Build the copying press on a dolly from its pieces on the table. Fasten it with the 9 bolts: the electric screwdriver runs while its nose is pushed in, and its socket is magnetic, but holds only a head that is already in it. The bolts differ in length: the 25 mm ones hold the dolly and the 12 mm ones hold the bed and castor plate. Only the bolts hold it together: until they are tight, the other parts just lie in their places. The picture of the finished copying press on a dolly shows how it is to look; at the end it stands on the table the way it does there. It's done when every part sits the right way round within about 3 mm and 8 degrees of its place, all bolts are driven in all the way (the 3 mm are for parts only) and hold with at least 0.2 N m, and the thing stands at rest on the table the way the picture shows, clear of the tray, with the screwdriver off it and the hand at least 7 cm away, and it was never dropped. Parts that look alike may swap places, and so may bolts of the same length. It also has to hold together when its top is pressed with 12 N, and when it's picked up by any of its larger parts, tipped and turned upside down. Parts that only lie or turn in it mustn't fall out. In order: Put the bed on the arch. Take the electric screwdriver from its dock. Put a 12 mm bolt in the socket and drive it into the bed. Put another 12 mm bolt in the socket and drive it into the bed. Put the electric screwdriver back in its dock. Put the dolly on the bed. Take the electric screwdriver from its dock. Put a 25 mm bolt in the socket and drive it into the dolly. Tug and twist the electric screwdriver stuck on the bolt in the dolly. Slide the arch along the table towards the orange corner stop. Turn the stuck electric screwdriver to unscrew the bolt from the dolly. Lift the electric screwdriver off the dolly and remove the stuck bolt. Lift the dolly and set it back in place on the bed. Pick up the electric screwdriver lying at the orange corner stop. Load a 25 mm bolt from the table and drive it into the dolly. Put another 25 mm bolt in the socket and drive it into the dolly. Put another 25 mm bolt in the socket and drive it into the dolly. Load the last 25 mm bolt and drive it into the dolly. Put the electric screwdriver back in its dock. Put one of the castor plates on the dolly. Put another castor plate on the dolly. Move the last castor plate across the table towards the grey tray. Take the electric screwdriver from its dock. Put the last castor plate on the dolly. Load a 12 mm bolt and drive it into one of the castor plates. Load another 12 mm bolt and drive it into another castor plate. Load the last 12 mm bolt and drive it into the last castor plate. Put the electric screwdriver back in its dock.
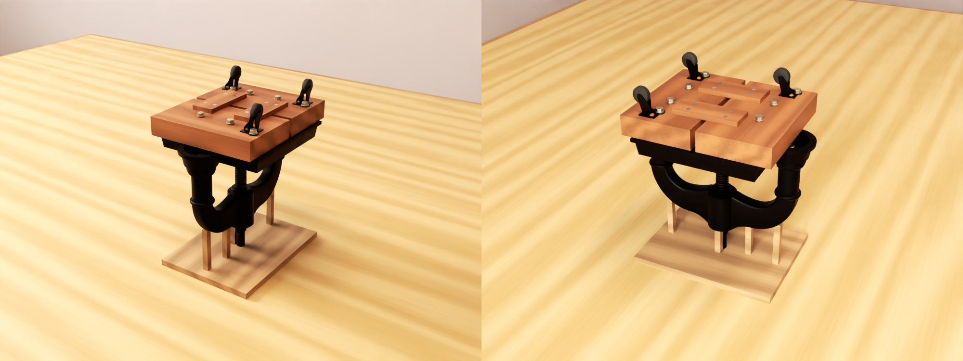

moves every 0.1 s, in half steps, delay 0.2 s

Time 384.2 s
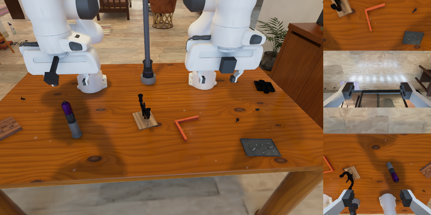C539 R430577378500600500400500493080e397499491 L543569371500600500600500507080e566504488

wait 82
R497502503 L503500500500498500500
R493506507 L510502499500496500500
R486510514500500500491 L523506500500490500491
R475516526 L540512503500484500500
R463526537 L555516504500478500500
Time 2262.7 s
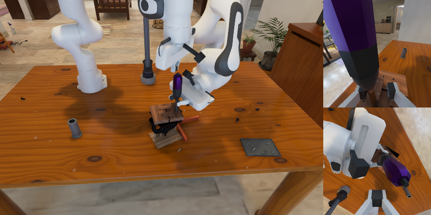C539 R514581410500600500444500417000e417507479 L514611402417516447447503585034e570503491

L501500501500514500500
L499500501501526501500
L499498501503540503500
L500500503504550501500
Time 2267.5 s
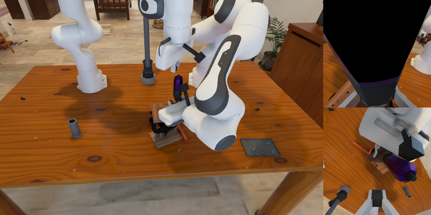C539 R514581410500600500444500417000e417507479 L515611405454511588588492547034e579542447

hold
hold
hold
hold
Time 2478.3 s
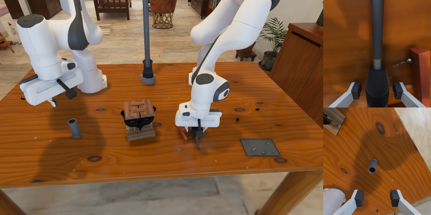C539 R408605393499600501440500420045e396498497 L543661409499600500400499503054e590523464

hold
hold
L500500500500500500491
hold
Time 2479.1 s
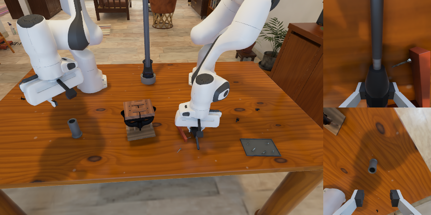C539 R408605393499600501440500420045e396498497 L543662409499600500400499503032e590523463

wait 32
R504498501 L500496500
R511494503500498500507 L500492500
R525484503500496500500 L501482499
R540476503500494500500 L501472499
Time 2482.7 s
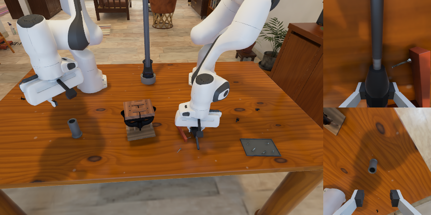C539 R408605393500600501440500420045e396498497 L543662410500600500400500503032e590523463

R559466505500490500500 L499456499
R575460507500488500500 L497444500
R583454507500488500500 L499432499
R585452508500488500500 L500428500
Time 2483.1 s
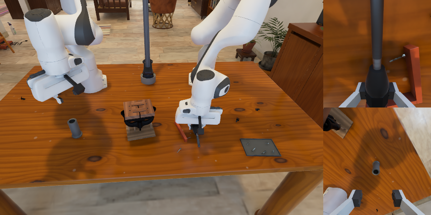C539 R417601394500600501444500417052e397498500 L543656409499600500400499503032e590519468

R586450509500486500500 L500428500504498501500
R589448509500486500500 L500432500509494506500
R591450508500486500500 L497438500513492510500
R588454508500486497500 L494444500517490514500
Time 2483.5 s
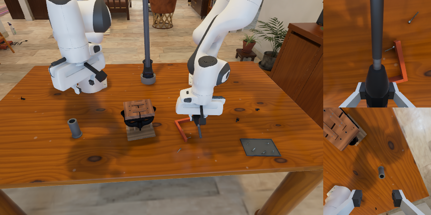C539 R435590396499600500452500412052e399498503 L543641409499600500400499502032e588510479

R589456509501486499500 L492452500521486518500
R588452508500486500500 L489456497526484520500
R589452509500486500500 L486458497527484521500
R589456509499488499500 L483458497527486518500
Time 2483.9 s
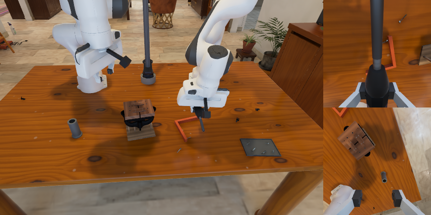C539 R454580398500600500462500408052e401498501 L542629410489599511401490494032e590507487

R589458509500486500500 L483458500528486520500
R586458509501486499500 L483458500528486520500
R588456508501486499500 L484458499530486518500
R591456508500488500500 L484458496531486517500
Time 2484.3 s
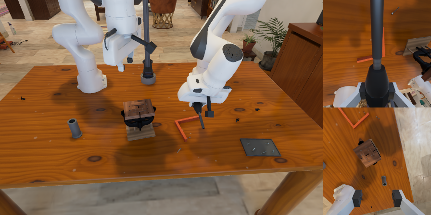C539 R476569400499600500473500404052e404500494 L538620410471591530405478478032e599510485

R591460508500488500500 L483460494531486517500
R589462509500486500500 L482460496531488517500
R589466509500486500500e527526442 L482462496533488515500
R592470509501486499500 L483462494533488515500
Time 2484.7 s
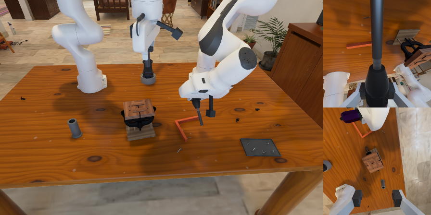C539 R493560401499600500481500402052e408502486 L535612409459581543411473464032e603514482

R585482508501488499500 L482460496533490515500
R575498507500490500500 L482460499533490515500
R559512505499492499500 L482460499534490514500
R541518504500494500500 L483460497534492514500
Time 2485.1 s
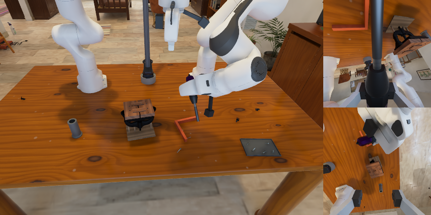C539 R512554403500600500491500400052e415508474 L531604409447564556417474450032e608520477

R523518503500496500500 L480462497534494514500
R508516500 L480462497534494514500
R500508497 L479460499533494513500
L482460496534494511500
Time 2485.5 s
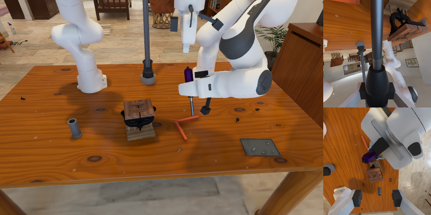C539 R521557404500600500495500400052e421513469 L527596408438543565423480439032e611526471

R500500500 L480460494534496511500
L480462494533498513500
L482466496528498511500
L486472497526498508500
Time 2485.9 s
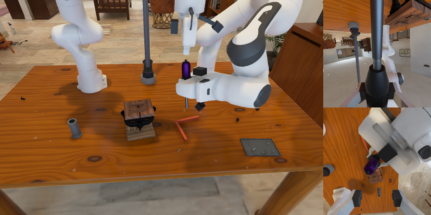C539 R521558404500600500495500400052e421513469 L522586407432518571427492432032e613534466

L491480497518498507500
L493488499511500506500
L496492499506500503500
hold
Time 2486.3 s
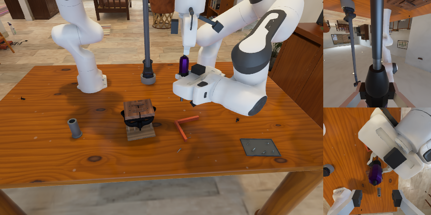C539 R522558404500600500495500400052e421513469 L519581407430503572428499430032e613536464

hold
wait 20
R500502500
R500506500
R497512500
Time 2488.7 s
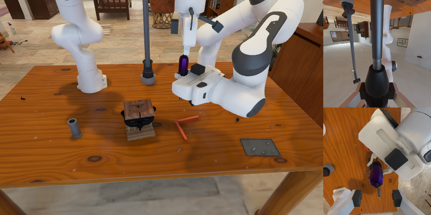C539 R522558404500600500495500400052e421513469 L519580407430500572428500430032e613537463

R497522500499498499500
R499530501
R499538501
R499540501
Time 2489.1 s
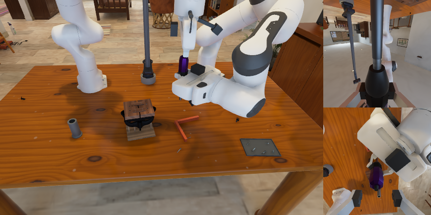C539 R521561404500600499496499400052e420513469 L519580407430500572428500430032e613537463

R500538500
R501528501
R499520499
R499510499
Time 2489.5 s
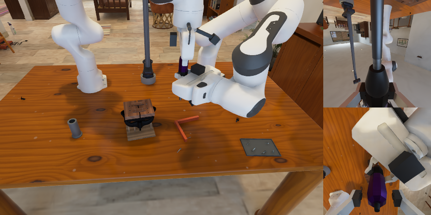C539 R521569404500600499496499400052e419512469 L519580407430500572428500430032e613537463

hold
hold
R500500500500500500491
hold
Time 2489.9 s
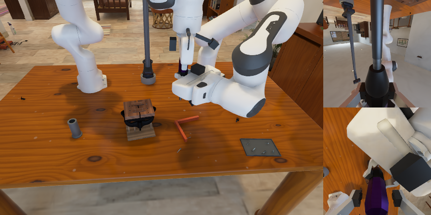C539 R521572404500600499496499400052e419512469 L519580407430500572428500430032e613537463

hold
R500500500500500500491
hold
R500500500500500500491
hold
